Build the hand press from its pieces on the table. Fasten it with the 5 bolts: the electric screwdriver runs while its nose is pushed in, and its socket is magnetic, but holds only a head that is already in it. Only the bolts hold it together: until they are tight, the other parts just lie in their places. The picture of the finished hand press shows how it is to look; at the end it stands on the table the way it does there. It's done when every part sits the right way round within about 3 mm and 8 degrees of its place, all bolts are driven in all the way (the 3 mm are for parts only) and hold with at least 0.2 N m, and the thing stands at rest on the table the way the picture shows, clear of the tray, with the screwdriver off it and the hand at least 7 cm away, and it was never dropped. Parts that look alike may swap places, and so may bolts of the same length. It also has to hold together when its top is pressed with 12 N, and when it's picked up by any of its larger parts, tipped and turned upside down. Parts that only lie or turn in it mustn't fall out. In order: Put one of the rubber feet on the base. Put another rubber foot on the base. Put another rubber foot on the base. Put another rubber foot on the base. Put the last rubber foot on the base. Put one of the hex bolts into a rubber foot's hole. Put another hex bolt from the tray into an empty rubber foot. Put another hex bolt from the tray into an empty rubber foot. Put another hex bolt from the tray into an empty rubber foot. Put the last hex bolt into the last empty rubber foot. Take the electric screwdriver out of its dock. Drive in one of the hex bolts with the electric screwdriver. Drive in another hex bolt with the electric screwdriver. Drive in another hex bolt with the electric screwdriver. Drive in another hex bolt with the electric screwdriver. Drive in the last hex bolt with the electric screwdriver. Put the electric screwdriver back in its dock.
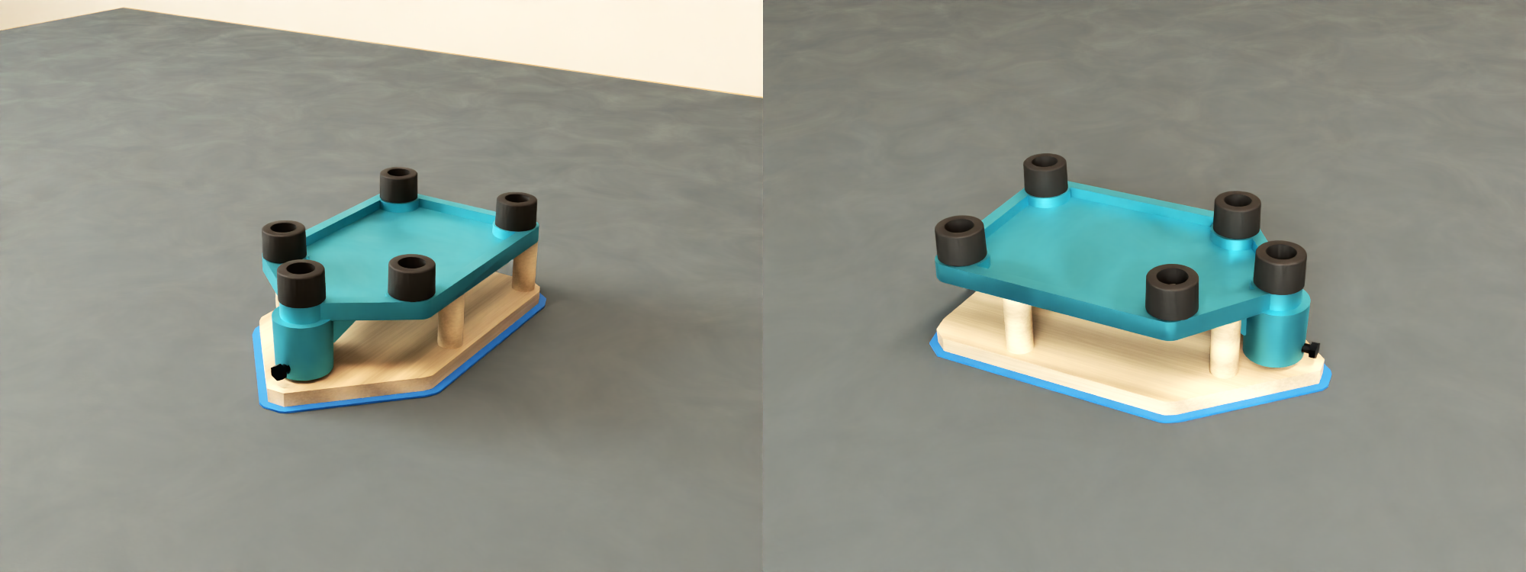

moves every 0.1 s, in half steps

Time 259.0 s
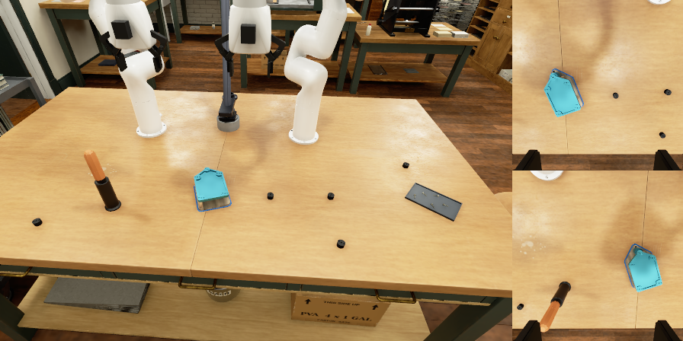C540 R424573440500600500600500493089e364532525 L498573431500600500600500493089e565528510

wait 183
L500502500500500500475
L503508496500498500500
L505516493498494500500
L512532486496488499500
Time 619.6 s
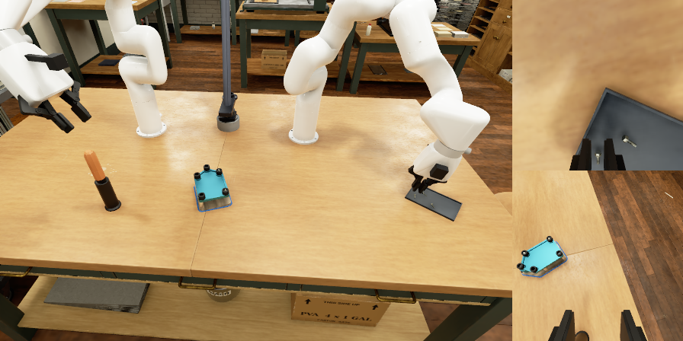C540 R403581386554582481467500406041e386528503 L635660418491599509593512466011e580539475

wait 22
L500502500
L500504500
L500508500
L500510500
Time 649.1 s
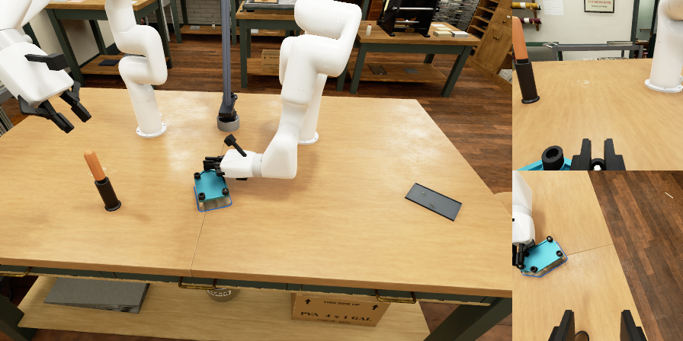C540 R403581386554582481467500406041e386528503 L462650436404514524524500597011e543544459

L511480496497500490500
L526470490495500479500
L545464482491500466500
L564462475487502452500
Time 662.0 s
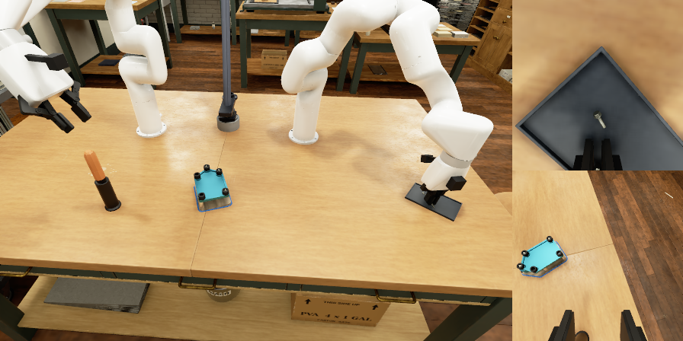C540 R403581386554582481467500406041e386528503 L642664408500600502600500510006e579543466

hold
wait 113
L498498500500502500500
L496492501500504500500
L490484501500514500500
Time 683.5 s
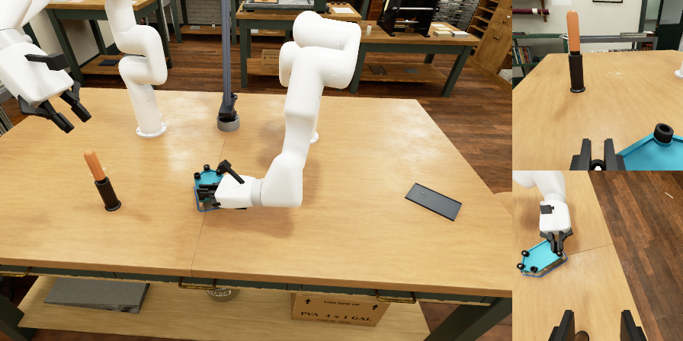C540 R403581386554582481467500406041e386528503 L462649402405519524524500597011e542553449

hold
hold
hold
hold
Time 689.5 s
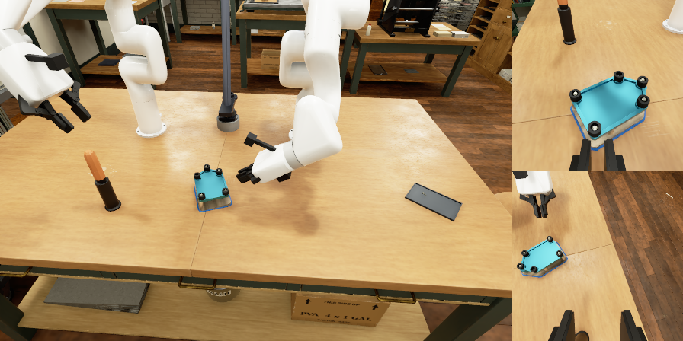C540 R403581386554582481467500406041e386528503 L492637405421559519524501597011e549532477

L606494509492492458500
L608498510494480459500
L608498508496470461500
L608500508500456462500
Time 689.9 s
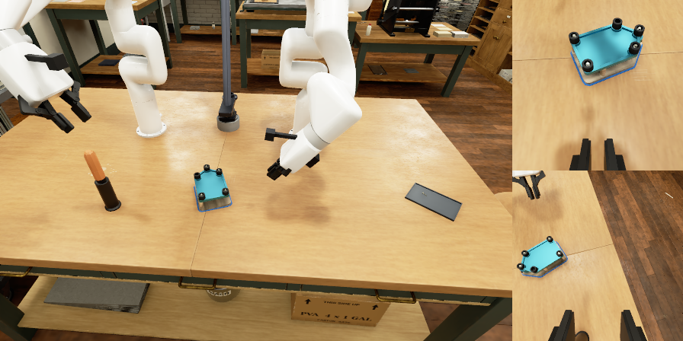C540 R403581386554582481467500406041e386528503 L517636407442581506510500599011e552528493

L610504508502442462500
L604506509505432466500
L604506507507422469500
L598504506510420473500
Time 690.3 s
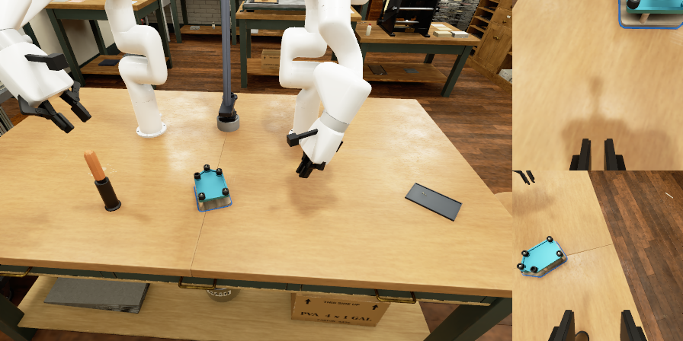C540 R403581386554582481467500406041e386528503 L539637409465593487464500593011e554527508

L592506509513418478500
L586506509515418482500
L580508508516416484500
L576508505516414488500
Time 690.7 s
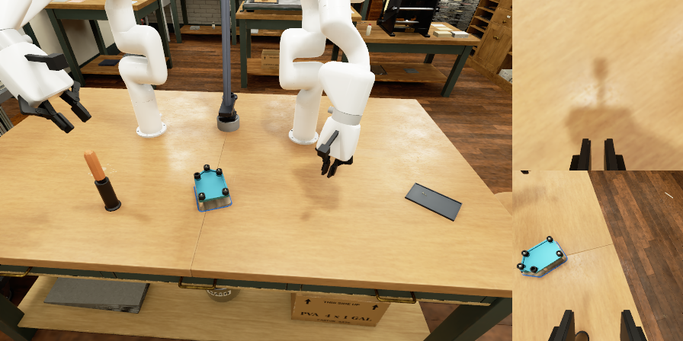C540 R403581386554582481467500406041e386528503 L558638411487598482418499557011e552527512

L572508506515416492500
L574508507515414494500
L570506506513414496500
L566506508512416500500
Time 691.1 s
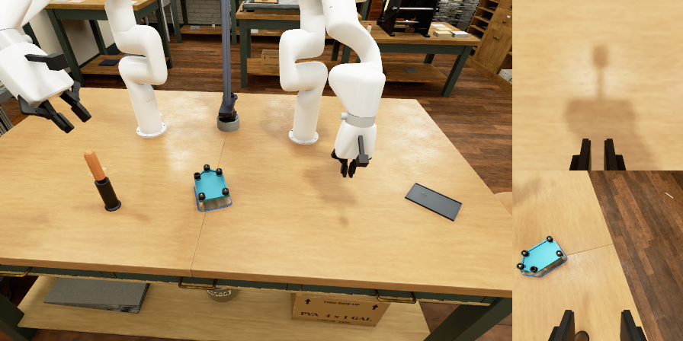C540 R403581386554582481467500406041e386528503 L572639412500599489400500499011e550527508

L566508508510414501500
L563508509510414501500
L559508509508414503500
L562508507506412503500
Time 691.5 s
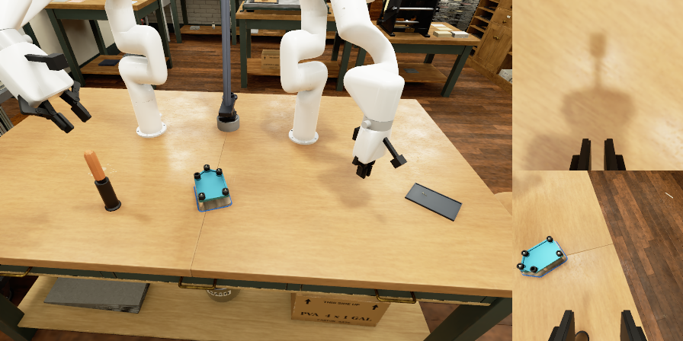C540 R403581386554582481467500406041e386528503 L585641414502600496419500442011e552527502

L561512509504412503500
L558510506502414502500
L558510506500414500500
L558510506500414500500
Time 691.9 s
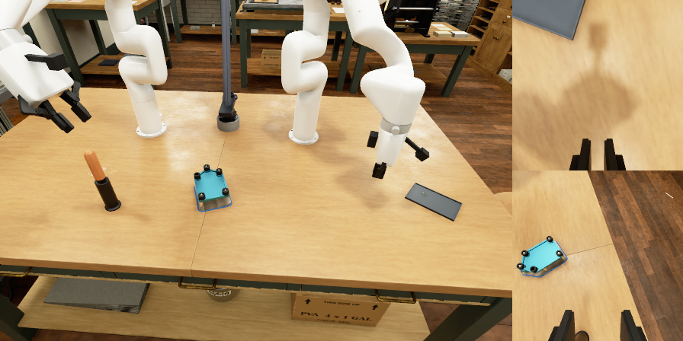C540 R403581386554582481467500406041e386528503 L598643416502600499469500405011e556527497

L554512506500416500500
L554510506500414500500
L552512506500414500500
L556512506500414500500
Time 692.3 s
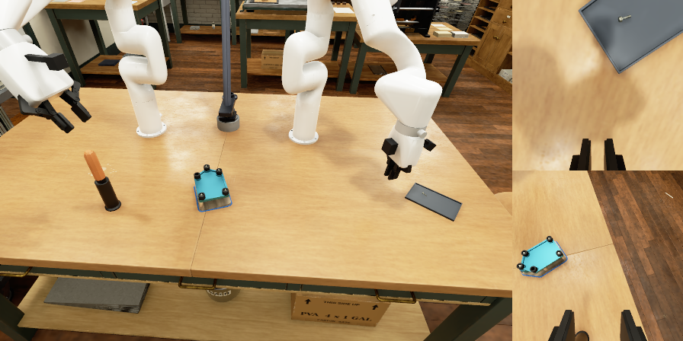C540 R403581386554582481467500406041e386528503 L609645417502600500531500405011e561528493

L550512505500416500500
L551512508500414500500
L552514506500414500500
L548516505500416498500
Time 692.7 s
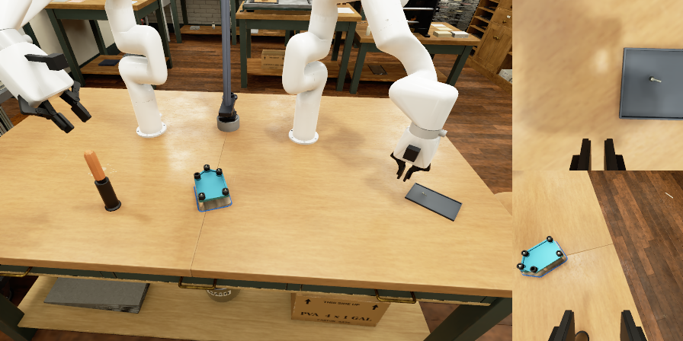C540 R403581386554582481467500406041e386528503 L620648418501600501580500440011e566530488

L548518505500414498500
L548520505500414500500
L550522505500414500500
L548524505500416500500
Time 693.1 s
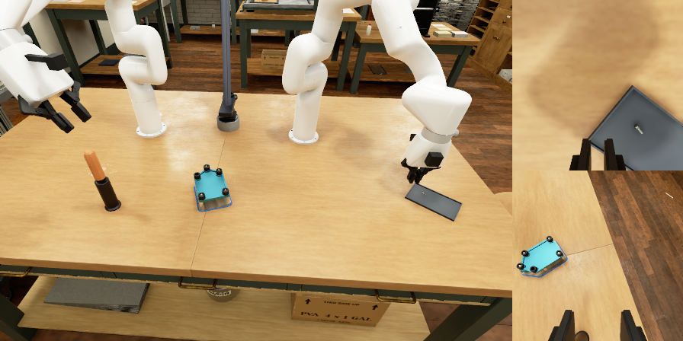C540 R403581386554582481467500406041e386528503 L629652419500600502599500490011e570533482

L544528504500422500500
L536530505500434500500e525516479
L528530504500448498500
L518522501500466498500
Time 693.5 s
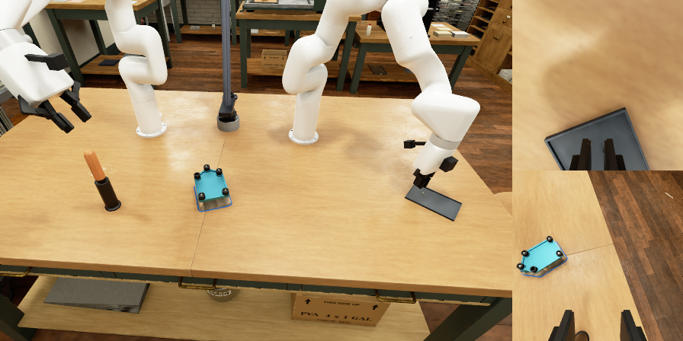C540 R403581386554582481467500406041e386528503 L638658421499600502589500545011e576536477

L508516499500482500500
L504508501
hold
hold
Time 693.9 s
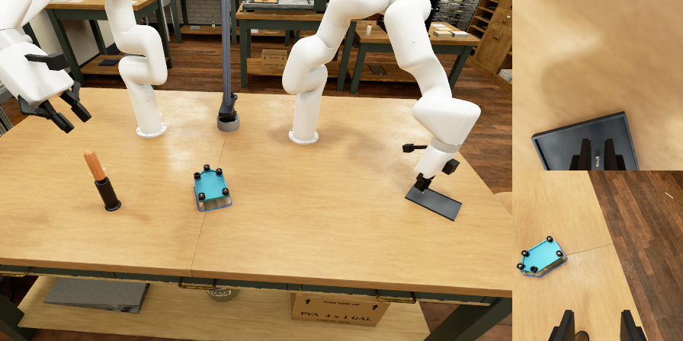C540 R403581386554582481467500406041e386528503 L639660421499600502585500552011e577537476

hold
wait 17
L500504500500498500500
L500506498
L500510498500498500500
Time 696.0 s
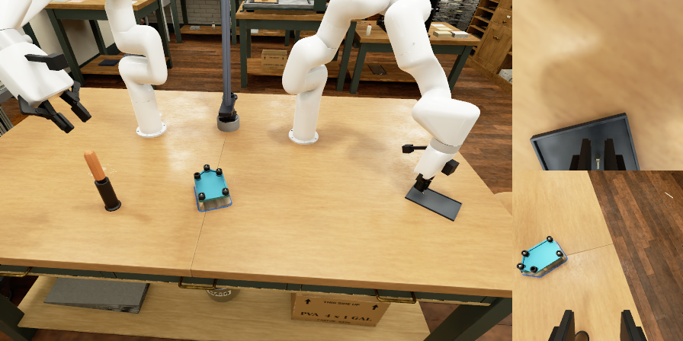C540 R403581386554582481467500406041e386528503 L639661420499600502585500553011e577537475

L502510498
L500512500
L502510500
L500506500
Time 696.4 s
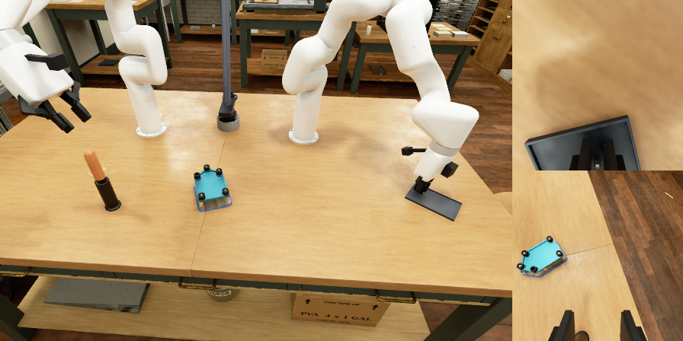C540 R403581386554582481467500406041e386528503 L639663420499600502585500553011e578538474

L500504500
hold
L500504500
L500504500
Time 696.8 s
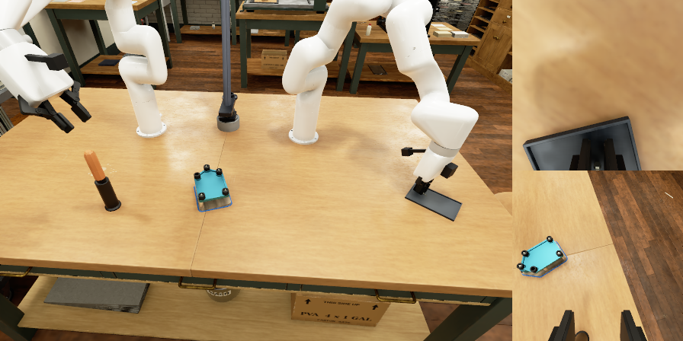C540 R403581386554582481467500406041e386528503 L639664420499600502585500553011e578538474

L500504500
L500504500
hold
L500500500
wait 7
L500502502
hold
hold
L500502502500498500500
hold
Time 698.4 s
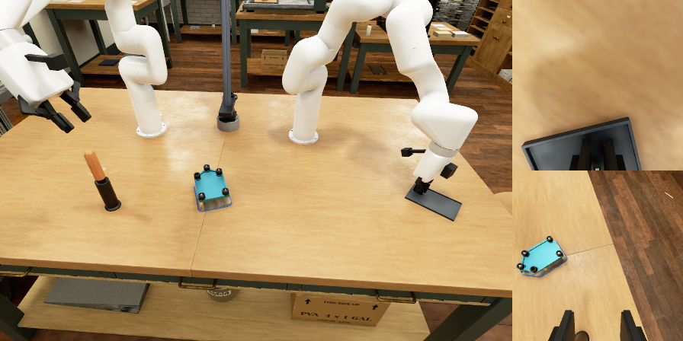C540 R403581386554582481467500406041e386528503 L639664420499600502584500554011e578539474

hold
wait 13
L500502500500500500494
L500502500500500500494
L500502500500500500494
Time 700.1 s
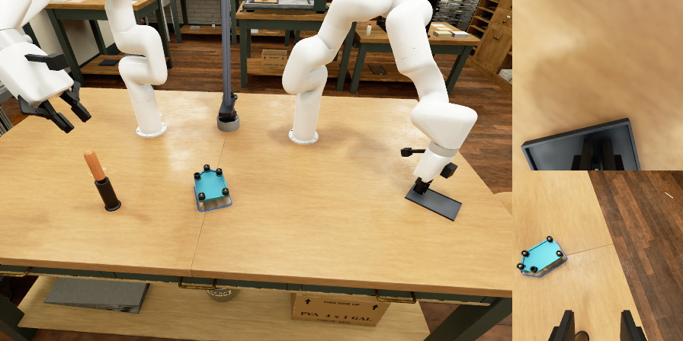C540 R403581386554582481467500406041e386528503 L639664420499600501584500554007e578539474

L500502500500500500495
hold
hold
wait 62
L498498500500502500500
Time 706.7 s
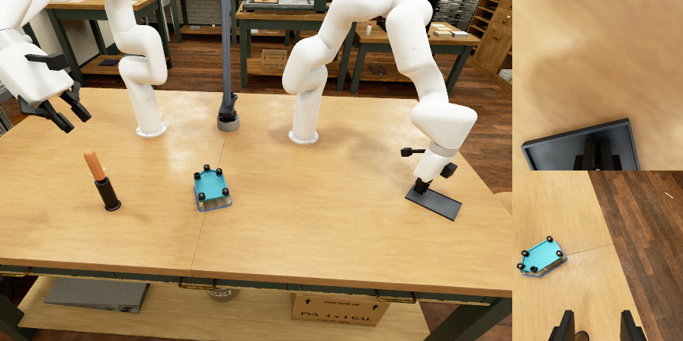C540 R403581386554582481467500406041e386528503 L639664420499600501584500554006e578539474

L494492499500506500500
L488484496500514500500
L481472491500528500500
L469464489500544500500
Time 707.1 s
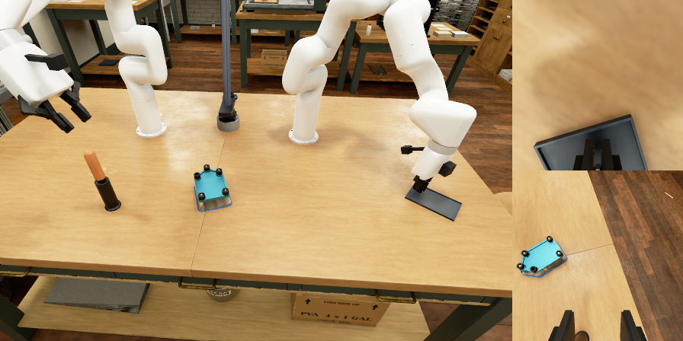C540 R403581386554582481467500406041e386528503 L637661420499600502589500545006e576537476

L453460487500564500500
L443462486500574500500
L438468485502582500500
L438470485500584500500
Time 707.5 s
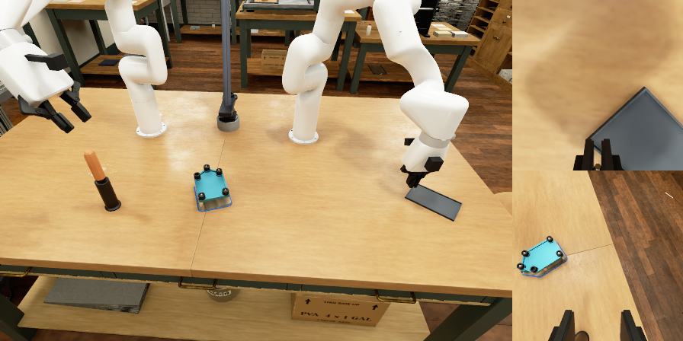C540 R403581386554582481467500406041e386528503 L628654418500600501600500503006e570533482

L434476484500584500500
L436480484500584500500
L432480484502586500500
L433482486502586500500
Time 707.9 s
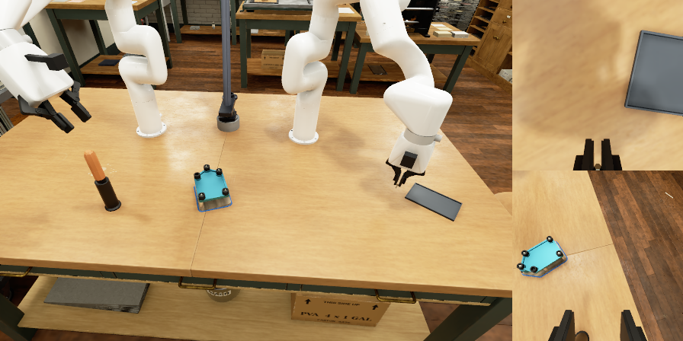C540 R403581386554582481467500406041e386528503 L612649414502600501579500438006e564530487

L432480484500586500500
L430482484500586502500
L430482484500586502500
L432484484500584500500
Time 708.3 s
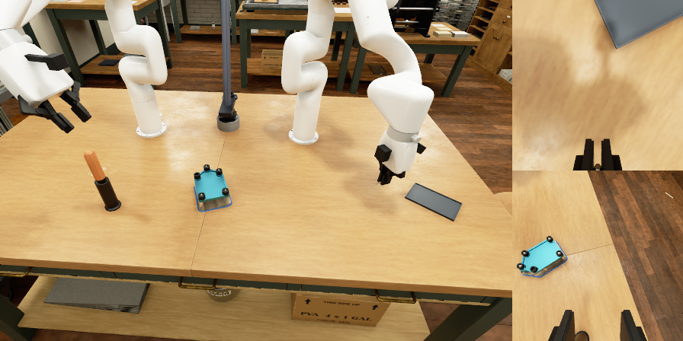C540 R403581386554582481467500406041e386528503 L598645411502600500528500404006e559528492

L425486485500586500500
L429486486500586500500
L427486487500586500500
L429486486500584500500
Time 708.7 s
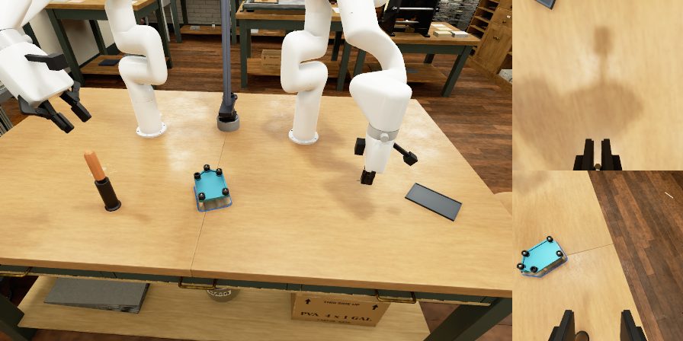C540 R403581386554582481467500406041e386528503 L583642408502600499467500406006e555528495

L427486485498586498500
L429488488498586498500
L431488490496584497500
L426490491494584497500
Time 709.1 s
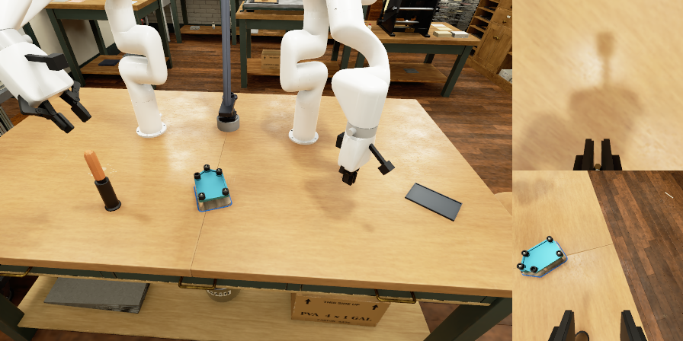C540 R403581386554582481467500406041e386528503 L568639405503600496418500443006e553527498

L426490491492584497500
L425488489490586499500
L423490491490586501500
L422492493488586500500
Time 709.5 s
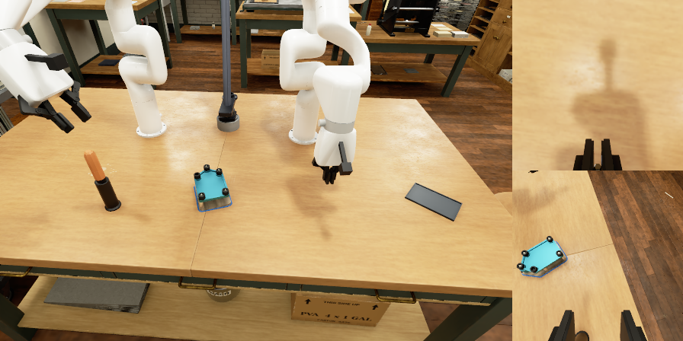C540 R403581386554582481467500406041e386528503 L552637403500599489400500501006e551527502

L424492495486584502500
L422492495485584506500
L420488494484584510500
L419492500486582512500
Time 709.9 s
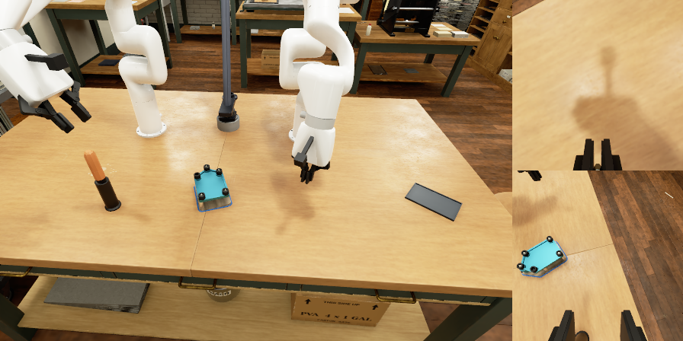C540 R403581386554582481467500406041e386528503 L536635402487598482419500558006e551527504

L419492502486580516500
L415494504487582520500
L408494507488582525500
L405494512490578529500
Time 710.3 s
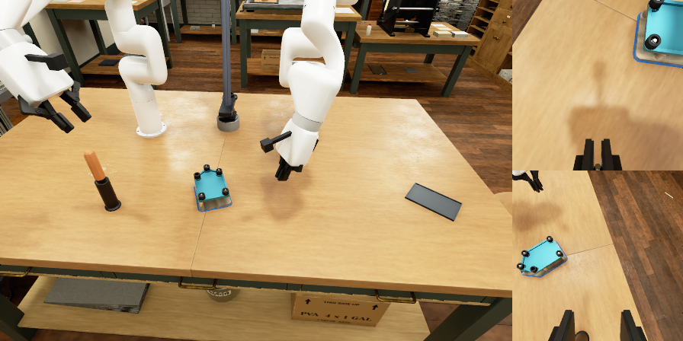C540 R403581386554582481467500406041e386528503 L518634403465593487465500594006e551527501

L402492518493574533500
L401492524496566538500
L397494529502554543500
L398498534505540545500
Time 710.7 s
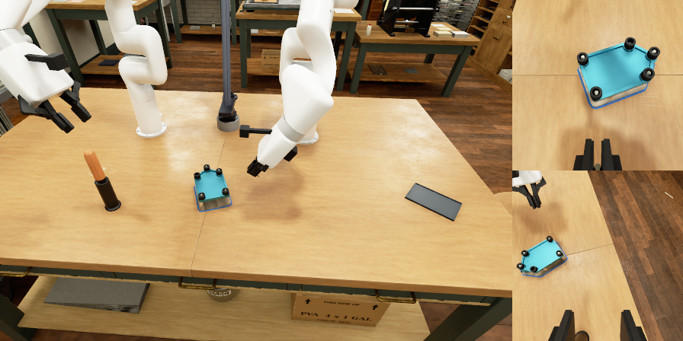C540 R403581386554582481467500406041e386528503 L497633407441581506511500599006e550528492

L395500537509526550500
L399504540511514550500
L401510544513506552500
L405516545513502550500e493522438
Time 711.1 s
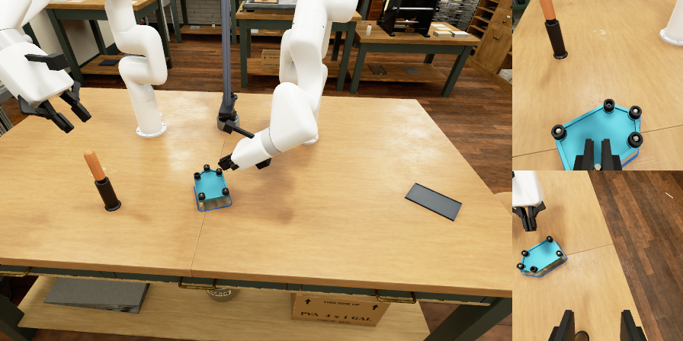C540 R403581386554582481467500406041e386528503 L478633414422559519525501597006e546531481

L415524542513498548500
L423528539512498544500
L437534533511498536500
L452532523508500525500
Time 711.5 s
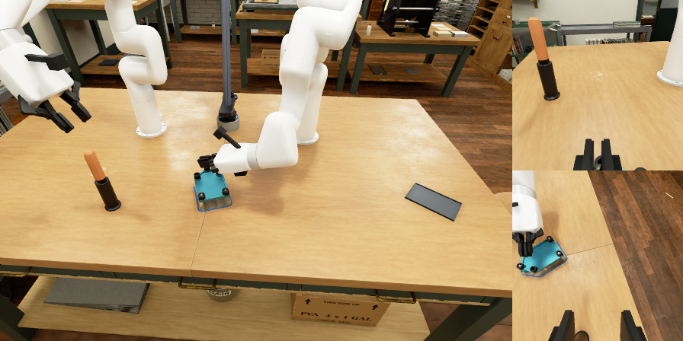C540 R403581386554582481467500406041e386528503 L460639423407527523524501597006e544538467

L471530516504500515500
L482522510503500508500
L491518505
L496510499
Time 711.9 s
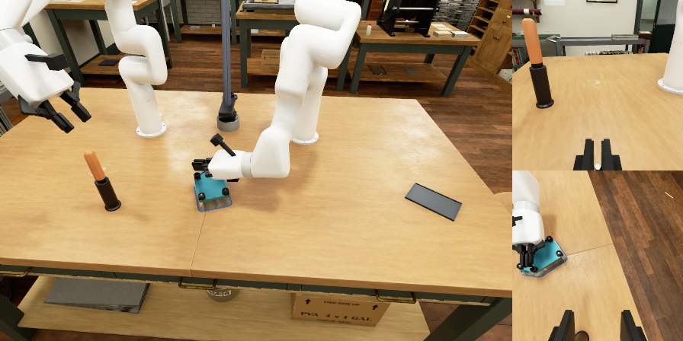C540 R403581386554582481467500406041e386528503 L455644426405520524525500597006e543543460

hold
hold
L500500500
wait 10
L500502500
L500508502
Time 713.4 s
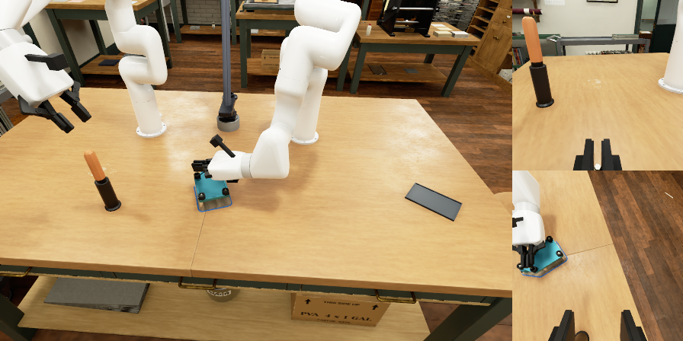C540 R403581386554582481467500406041e386528503 L455645426405520524525500597006e543543460

L500512502
L500514502
L500512498
L500510500
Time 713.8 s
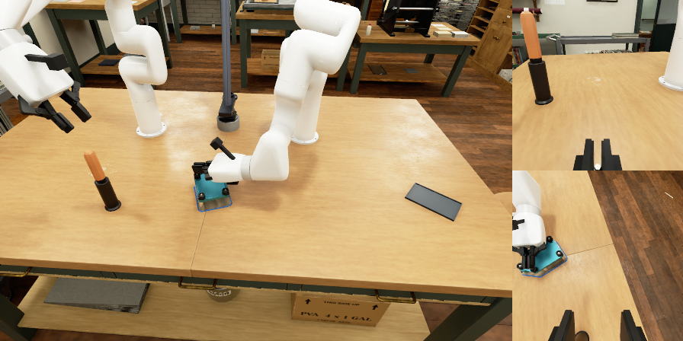C540 R403581386554582481467500406041e386528503 L455647426405520524525500597006e542544458

L500504500
L500502500
hold
hold
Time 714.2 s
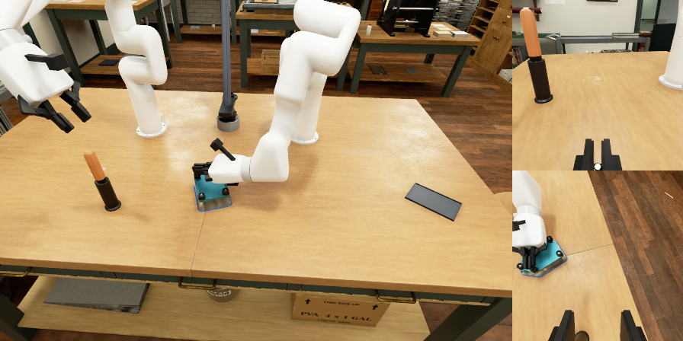C540 R403581386554582481467500406041e386528503 L455648426405520524525500597006e542545458

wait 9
L500502500
L500506500
L500508500
hold
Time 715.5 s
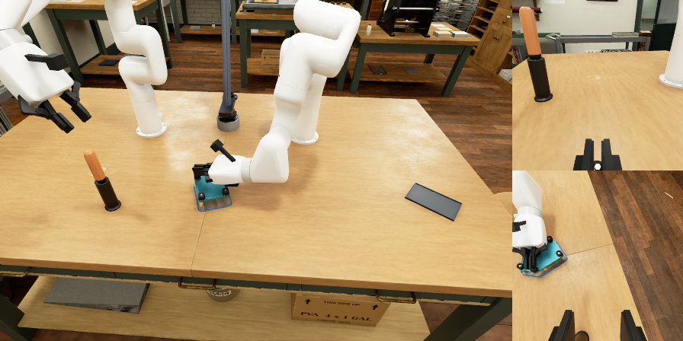C540 R403581386554582481467500406041e386528503 L455649426405520524525500597006e542545457

L500502500
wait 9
L500500500500500502505
hold
L500500500500500500500
